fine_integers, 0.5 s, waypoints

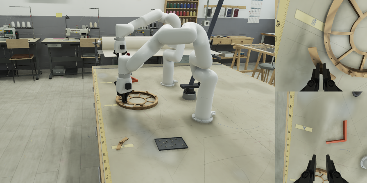R 469 -431 231, 0 0 -100, -97 -25 0, 24. L 521 134 83, 0 0 -100, -91 -42 0, 7. Camera 728 1462 645, -20 -91 -35, -98 21 2
46919,-43089,23073,-24840,19165,-30,2405,52095,13389,8312,26469,-16888,9,688

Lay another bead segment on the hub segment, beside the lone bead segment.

46921,-43089,23068,-24837,19162,-21,2404,51002,9803,6418,24929,-19024,31,4
